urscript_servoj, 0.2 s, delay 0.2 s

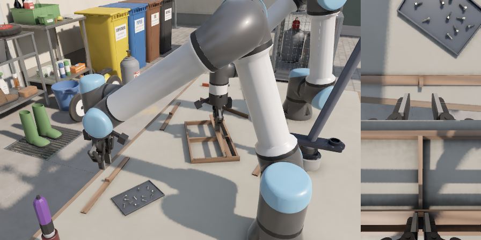R joints 36 10 122 132 90 10, 358 -39 838, -1 0 -100, 44 -90 0, 7. L joints -8 20 105 125 90 -3, 638 362 854, 0 0 -100, -9 100 0, 30. Camera 72 1046 1454, 34 -82 -47, -93 -38 -2
servoj([0.6266, 0.1769, 2.1269, 2.2986, 1.5696, 0.1704]) # right
rq_move(235) # right
servoj([-0.1336, 0.3513, 1.8385, 2.1885, 1.5726, -0.0471]) # left
rq_move(164) # left

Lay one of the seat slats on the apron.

servoj([0.6268, 0.1929, 2.1308, 2.3186, 1.5697, 0.1704]) # right
rq_move(255) # right
servoj([-0.1338, 0.3506, 1.8398, 2.1891, 1.5726, -0.0468]) # left
